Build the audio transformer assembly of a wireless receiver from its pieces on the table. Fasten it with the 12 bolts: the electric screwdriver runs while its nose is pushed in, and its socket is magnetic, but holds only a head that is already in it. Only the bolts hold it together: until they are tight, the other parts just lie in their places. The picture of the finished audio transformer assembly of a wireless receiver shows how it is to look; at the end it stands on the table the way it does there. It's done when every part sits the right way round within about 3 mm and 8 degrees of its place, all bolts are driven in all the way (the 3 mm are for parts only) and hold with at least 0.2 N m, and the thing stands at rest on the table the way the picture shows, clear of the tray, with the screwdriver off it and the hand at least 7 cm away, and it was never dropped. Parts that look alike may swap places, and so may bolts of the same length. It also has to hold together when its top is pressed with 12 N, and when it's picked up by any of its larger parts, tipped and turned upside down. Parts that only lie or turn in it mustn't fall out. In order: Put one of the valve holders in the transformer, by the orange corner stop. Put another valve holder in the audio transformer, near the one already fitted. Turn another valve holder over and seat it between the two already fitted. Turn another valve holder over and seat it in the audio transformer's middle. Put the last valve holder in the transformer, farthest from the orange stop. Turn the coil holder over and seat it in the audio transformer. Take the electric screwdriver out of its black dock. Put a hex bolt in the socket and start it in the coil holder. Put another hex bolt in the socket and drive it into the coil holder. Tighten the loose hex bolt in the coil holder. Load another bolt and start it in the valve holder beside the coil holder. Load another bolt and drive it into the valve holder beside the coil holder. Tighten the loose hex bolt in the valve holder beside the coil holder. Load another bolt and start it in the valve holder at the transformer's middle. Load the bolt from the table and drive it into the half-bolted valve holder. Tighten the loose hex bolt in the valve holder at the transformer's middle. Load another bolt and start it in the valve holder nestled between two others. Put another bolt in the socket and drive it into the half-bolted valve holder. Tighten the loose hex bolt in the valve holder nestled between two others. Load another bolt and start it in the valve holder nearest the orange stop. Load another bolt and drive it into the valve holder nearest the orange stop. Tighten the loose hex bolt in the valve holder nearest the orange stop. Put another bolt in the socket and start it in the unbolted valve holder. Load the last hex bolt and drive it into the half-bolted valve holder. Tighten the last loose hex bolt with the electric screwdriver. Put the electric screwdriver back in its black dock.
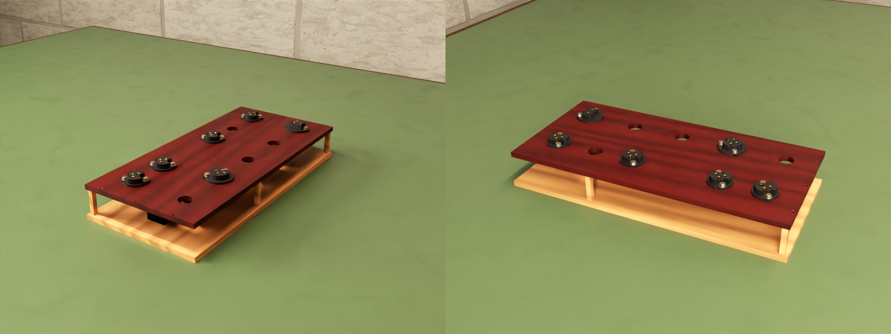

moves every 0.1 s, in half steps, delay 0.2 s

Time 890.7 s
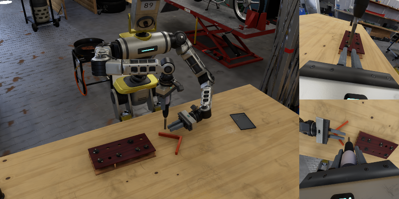C534 R516695529500600500442500419035e444642531 L523731532411519459458500591014e583712625

R469502491 L580506547523496488500
R450504485e450498498 L586510551530494485500
R434508480 L591514553535492480500
R422510474 L593514556538490478500
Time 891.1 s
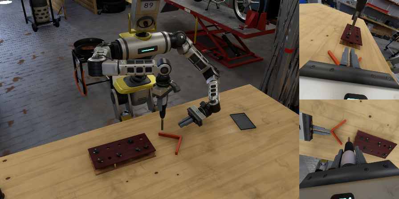C534 R511696527500600500442500418034e440642530 L538732541414531459455491589006e592707633

R415512473500500500500 L591512557538486478500
R414516472 L589514556538486477500
R422522474 L590516558537484475500
R435528481 L592518559535482476500
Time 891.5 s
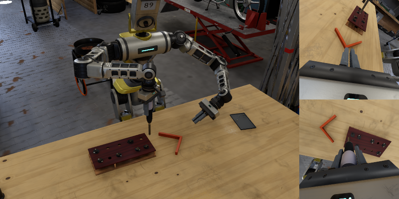C534 R494699521501600501442501418034e424644531 L558735553424555464444474579006e603694643

R451530487 L593520561535480476500
R465532488 L594522562532478475500
R479530495 L596520562531478473500
R488524499 L597516563531476473500
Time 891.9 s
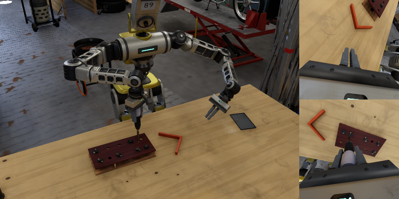C534 R482705516500600501442501419034e412648534 L579739565441576472428466561006e608684651

R495518503 L596514562529474472500
R497512504 L595514560526474471500
R497508504 L596514557526474471500
L595514560523472470500
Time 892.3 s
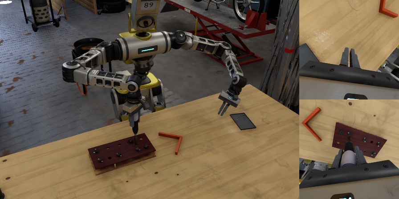C534 R480710515500600501442501419034e410650534 L600742578462591482412471539006e610676657

R497502504 L592516559521472470500
L585518554519474470500
L575522543516478474500
L561528537512482479500
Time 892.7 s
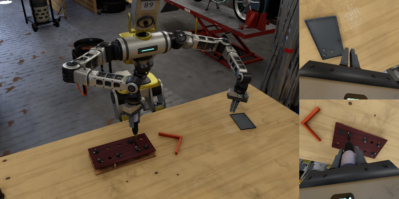C534 R479711515500600501442501419034e410651534 L621745590485599493402487515006e611672662

L540534527506488486500
L521534516503494492500
L509528509
L503520505501498497500
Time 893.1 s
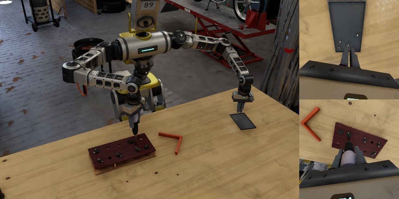C534 R479711515500600501442501419034e410651534 L633752597499600500400499503006e610673662

L499510503
L498502501
hold
hold
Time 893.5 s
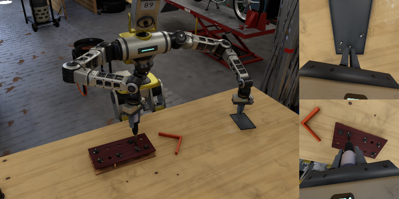C534 R479712515500600501442501419034e410651534 L633756598501600501400500502006e610675661

hold
hold
hold
hold
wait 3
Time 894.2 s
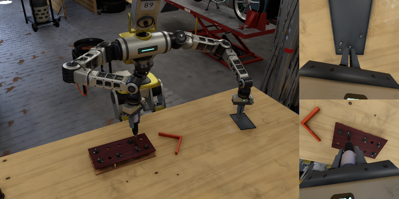C534 R479712515500600501442501419034e410651534 L633756597501600501400500502006e610675661

hold
hold
hold
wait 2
L499496503
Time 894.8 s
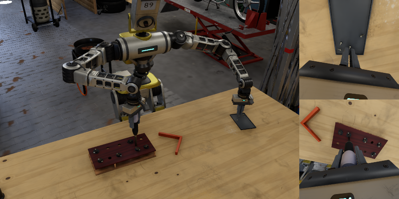C534 R479712515500600501442501419034e410651534 L633756597500600501400500502006e610675661

hold
hold
hold
hold
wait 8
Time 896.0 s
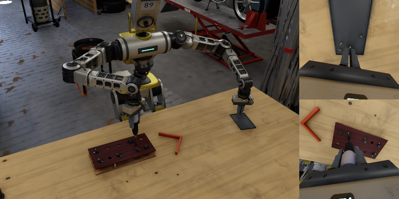C534 R479712515500600501442501419034e410651534 L634756597501600501400501502006e610675661

hold
R497492504
hold
hold
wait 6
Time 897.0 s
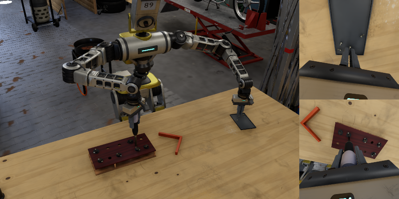C534 R479712515500600501442501419034e410651534 L634756597500600501400500502006e610675661

hold
hold
hold
hold
hold
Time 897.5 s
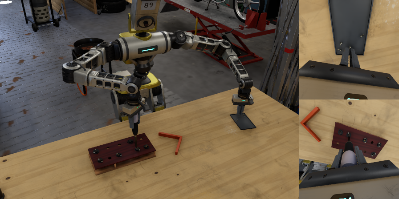C534 R479712515500600501442501419034e410651534 L634756597500600501400500502006e610675661

hold
L499496503498504501500
R497494504 L499500503498508501500
R496494502 L497502504500508500500
R496496502 L496506504
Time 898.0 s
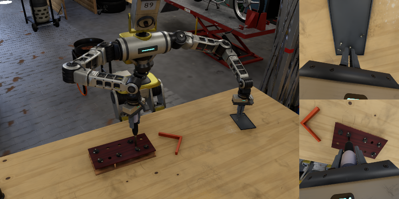C534 R479712515500600501442501419034e410651534 L634757597500600500400500504006e610675661

R497496504 L497506504
R497500504 L500504504
R497502504 L500502504
R497504504
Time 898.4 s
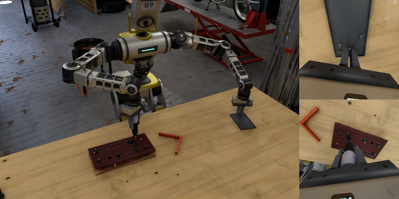C534 R479713515500600501442501419034e409652534 L633759597500600501400500507007e610676660

R497496504
R498492505
hold
hold
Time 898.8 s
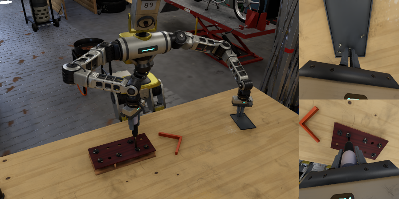C534 R479714515500600501442501419034e410652534 L634759597500600500400500507007e610676660

R497492504
hold
hold
hold
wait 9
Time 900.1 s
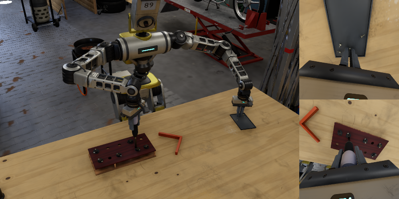C534 R479714515500600501442501419034e409652534 L634759597500600500400500507007e610676660

hold
hold
hold
hold
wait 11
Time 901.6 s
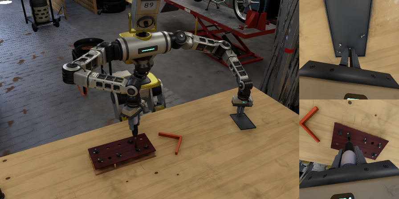C534 R479714515500600501442501419034e409652534 L634759598500600501400500507007e610676660

hold
hold
hold
hold
hold
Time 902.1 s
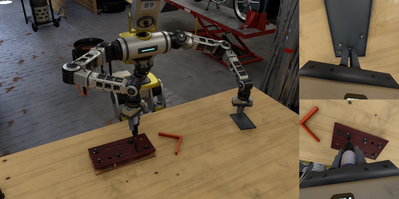C534 R479714515500600501442501419034e409652534 L634759598500600501400500507007e610676660

hold
hold
hold
hold
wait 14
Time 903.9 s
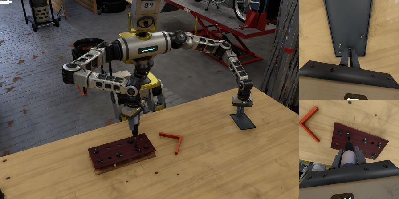C534 R479714515500600501442501419034e409652534 L634759598500600501400500507007e610676660

hold
hold
hold
hold
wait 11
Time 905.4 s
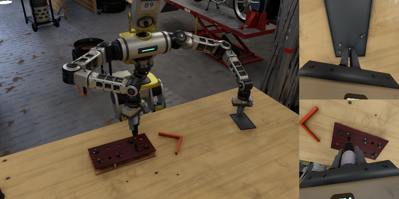C534 R479714515500600501442501419034e409652534 L634759598500600501400500507007e610676660

hold
hold
hold
hold
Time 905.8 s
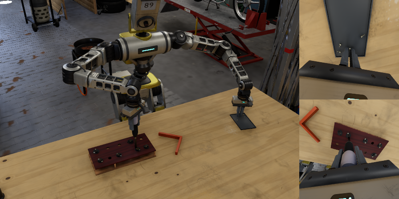C534 R479714515500600501442501419034e409652534 L634759598500600501400500506007e610676660

hold
hold
hold
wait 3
L499498503500500500495
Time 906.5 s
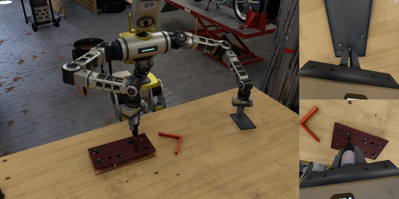C534 R479714515500600501442501419034e409652534 L634759598500600501400500506007e610676660

hold
hold
L496498502497500499500
L496496502
R498498505 L496492502
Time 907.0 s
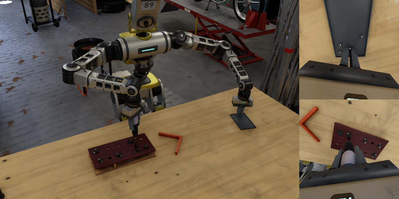C534 R479714515500600501442501419034e409652534 L634759598500600501400500506006e610676660

R499504503 L496486502
R499508503 L496470500
R497510504 L493456499498502501500
L478452491496506506500
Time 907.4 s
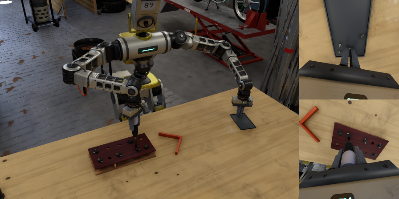C534 R479715515500600501442501418034e410653534 L633759597500600500400500507006e610676660

R496506506 L459452480493510513500
L437458469489516519500
L419466458487520522500
R496506504 L408476450483522524500
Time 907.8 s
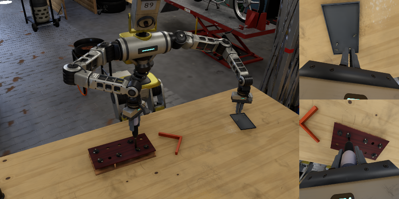C534 R479715515500600502442501418034e410653534 L629750594495600498401495511006e610673662

L405482449482524527500
R496506504 L402484451480524528500
L402482451478524527500
L402482448475522526500
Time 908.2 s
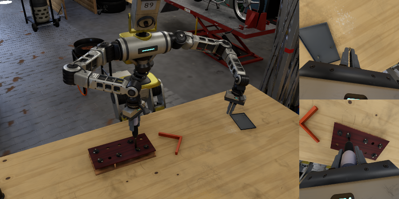C534 R479716515500600501442501418034e410653534 L610746584476597490406480528006e610675659

L403484446474522524500
R496506504 L404486447474522524500
L403488450473520522500
L402486448471518523500
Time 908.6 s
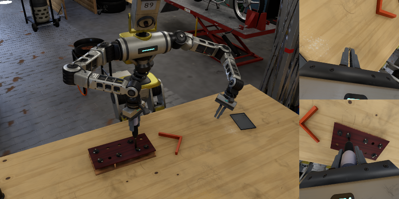C534 R479716515500600501442501418034e410653534 L589744571455587480418469548006e609681654

R496506504 L402482447471518522500
L403482450471518522500
R496508506 L406484455469518522500
L404486456466516522500
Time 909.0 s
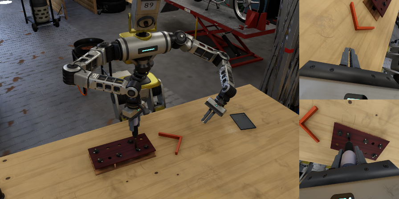C534 R479716515500600502442501418034e410653534 L568742559438573471432468566006e606689646

R498506505 L402482453465514520500
R497506504 L402482451467512519500
L402482448467510519500e455544455
L405480449465508520500
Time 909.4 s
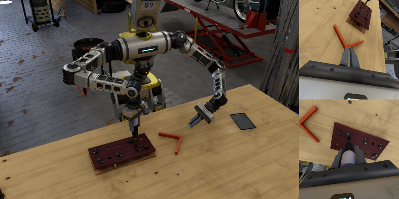C534 R479716515500600501442501418034e410653534 L550740549425556466445474579006e598700639

L408476450465508520500
L419478458471506517500
L435480468475504513500
R499506503 L457484477482502509500
